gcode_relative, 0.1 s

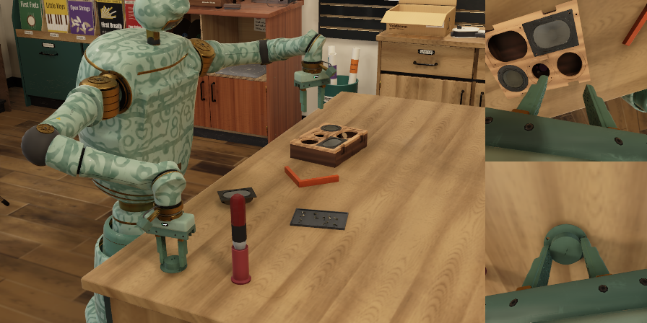R 426 -416 26, 0 0 -100, -99 -10 0, 43. L 442 397 177, 0 0 -100, -58 -82 0, 53. Base. Camera 1280 -1577 855, -45 81 -38, 88 48 -3

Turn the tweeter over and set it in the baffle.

T1 G91 G1 X0.4 Y-0.2 Z14.3 A0.0 B0.0 C0.0 S30.7
